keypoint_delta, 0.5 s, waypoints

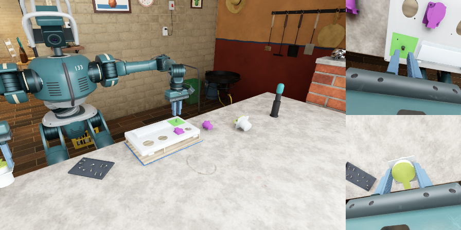R -499 367 440, 8 99 -11, -82 0 -57, 49. L 14 419 904, -2 100 -2, -82 -3 -57, 18. Base. Camera 530, 0 43 90, 100 1 0

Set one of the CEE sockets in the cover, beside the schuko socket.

R500500500492499495508499506 L500500500 B500521500
